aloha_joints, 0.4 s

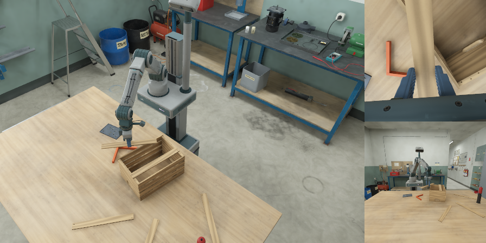R joints -28 40 -1 78 1 62 69, 598 272 207, 0 0 -100, 67 74 0, 32. Torso joints 506. Base. Camera 1237 1144 1351, -58 -45 -68, -63 78 2
[-0.485, 0.707, -0.025, 1.354, 0.016, 1.079, 1.199, 0.29, 0.506, 0.000, 0.000, 0.000]

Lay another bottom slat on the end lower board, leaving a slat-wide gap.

[-0.546, 0.737, 0.050, 1.300, -0.042, 1.103, 1.026, 0.00, 0.506, 0.000, 0.000, 0.000]
